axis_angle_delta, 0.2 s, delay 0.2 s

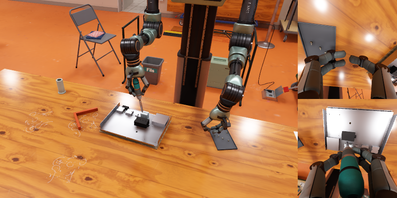R 406 -182 190, 2 17 -99, 10 -98 -17, 19, tips 0 -18 145, 12 20 146, -12 16 146. L 431 183 71, 0 -22 -98, 47 -86 19, 7, tips 0 13 129, 12 -11 131, -12 -11 130. Base. Camera 1317 167 827, -78 -26 -57, -32 95 2

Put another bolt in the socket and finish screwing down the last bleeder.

right position: -3.4 -3.9 -2.7; rotation: -0.80 0.07 -0.59 13.9; gripper: 0.4; thumb: 0.0 2.4 -1.1; index: 0.0 -2.4 -1.1; middle: 0.0 -1.6 -0.7
left position: -4.0 4.5 -3.3; rotation: 0.39 0.11 0.91 25.6; gripper: 0.7; thumb: 0.0 -0.1 0.0; index: 0.0 0.0 0.0; middle: 0.0 0.0 0.0
